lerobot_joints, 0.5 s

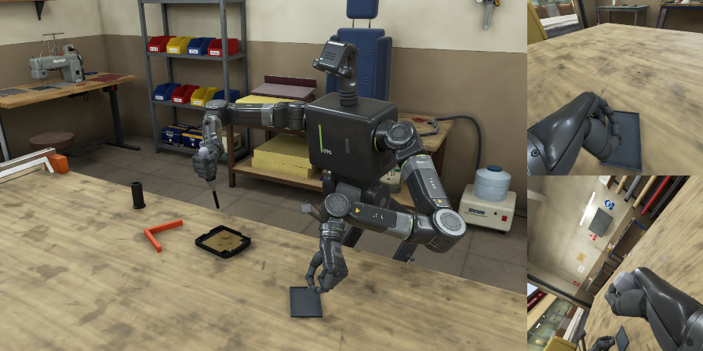R joints 99 60 -97 112 107 10 75, 558 -90 273, 8 99 7, 100 -7 -5, 0, tips 35 64 103, 20 37 69, 5 36 69, -9 31 65, -21 30 63. L joints 52 47 -46 111 19 -94 122, 579 294 40, 49 -23 -84, -34 -94 6, 0, tips 18 -39 106, 19 -52 108, 7 -45 63, -10 -43 56, -22 -42 51. Torso joints 183. Base. Camera 1282 870 734, -63 -67 -39, -72 69 -2
{"right_j1.pos": 98.5, "right_j2.pos": 60.4, "right_j3.pos": -97.3, "right_j4.pos": 112.0, "right_j5.pos": 106.7, "right_j6.pos": 9.7, "right_j7.pos": 75.2, "right_grip.pos": 0, "right_thumb_x.pos": 34.9, "right_thumb_y.pos": 63.8, "right_thumb_z.pos": 102.7, "right_index_x.pos": 19.9, "right_index_y.pos": 37.2, "right_index_z.pos": 68.6, "right_middle_x.pos": 5.2, "right_middle_y.pos": 35.5, "right_middle_z.pos": 68.7, "right_ring_x.pos": -9.1, "right_ring_y.pos": 31.2, "right_ring_z.pos": 64.7, "right_little_x.pos": -21.1, "right_little_y.pos": 29.7, "right_little_z.pos": 63.0, "left_j1.pos": 52.1, "left_j2.pos": 46.9, "left_j3.pos": -45.6, "left_j4.pos": 110.9, "left_j5.pos": 19.1, "left_j6.pos": -94.3, "left_j7.pos": 122.1, "left_grip.pos": 0, "left_thumb_x.pos": 18.0, "left_thumb_y.pos": -39.2, "left_thumb_z.pos": 106.1, "left_index_x.pos": 19.1, "left_index_y.pos": -51.7, "left_index_z.pos": 107.8, "left_middle_x.pos": 6.6, "left_middle_y.pos": -45.0, "left_middle_z.pos": 63.1, "left_ring_x.pos": -10.0, "left_ring_y.pos": -42.7, "left_ring_z.pos": 56.0, "left_little_x.pos": -22.0, "left_little_y.pos": -41.9, "left_little_z.pos": 51.0, "t1.pos": 183.3, "forward.pos": 0.0, "left.pos": 0.0, "turn_left.pos": 0.0}

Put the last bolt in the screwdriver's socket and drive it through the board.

{"right_j1.pos": 105.2, "right_j2.pos": 49.0, "right_j3.pos": -108.5, "right_j4.pos": 111.9, "right_j5.pos": 131.6, "right_j6.pos": 24.7, "right_j7.pos": 60.2, "right_grip.pos": 0, "right_thumb_x.pos": 33.9, "right_thumb_y.pos": 66.6, "right_thumb_z.pos": 101.0, "right_index_x.pos": 20.9, "right_index_y.pos": 46.1, "right_index_z.pos": 57.0, "right_middle_x.pos": 4.9, "right_middle_y.pos": 43.5, "right_middle_z.pos": 59.5, "right_ring_x.pos": -10.6, "right_ring_y.pos": 43.0, "right_ring_z.pos": 52.4, "right_little_x.pos": -22.0, "right_little_y.pos": 40.6, "right_little_z.pos": 46.9, "left_j1.pos": 45.3, "left_j2.pos": 56.9, "left_j3.pos": -41.7, "left_j4.pos": 116.1, "left_j5.pos": 26.2, "left_j6.pos": -73.1, "left_j7.pos": 119.8, "left_grip.pos": 0, "left_thumb_x.pos": 18.8, "left_thumb_y.pos": -44.8, "left_thumb_z.pos": 103.0, "left_index_x.pos": 20.3, "left_index_y.pos": -46.1, "left_index_z.pos": 104.6, "left_middle_x.pos": 6.5, "left_middle_y.pos": -44.8, "left_middle_z.pos": 63.2, "left_ring_x.pos": -10.1, "left_ring_y.pos": -42.8, "left_ring_z.pos": 55.8, "left_little_x.pos": -21.6, "left_little_y.pos": -41.8, "left_little_z.pos": 51.5, "t1.pos": 183.3, "forward.pos": -0.1, "left.pos": -0.3, "turn_left.pos": 0.0}
